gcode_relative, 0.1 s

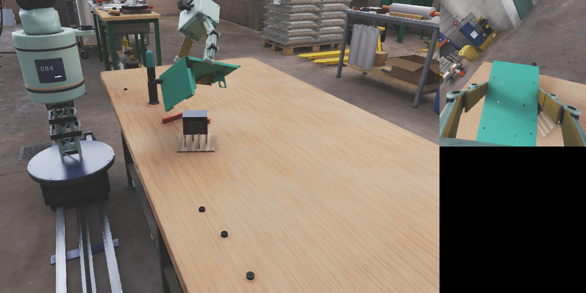R 1053 446 261, 69 -35 -63, -72 -39 -57, 137. Base. Camera 2036 119 538, -82 34 -46, 39 92 0

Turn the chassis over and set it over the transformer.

G91 G1 X0.3 Y-0.4 Z-3.5 A-2.5 B1.2 C2.4 S120.3
